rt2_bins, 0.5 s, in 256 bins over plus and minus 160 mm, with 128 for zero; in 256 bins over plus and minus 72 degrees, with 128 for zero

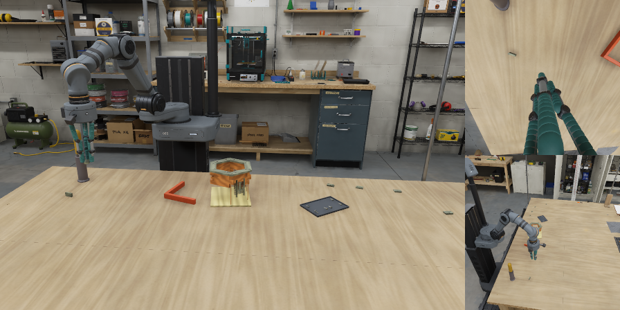R 559 -199 170, 0 0 -100, -74 67 0, 19. Base. Camera 1680 417 595, -94 -8 -33, -9 100 0

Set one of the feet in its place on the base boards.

0 130 214 130 128 128 149 228 128 128 128
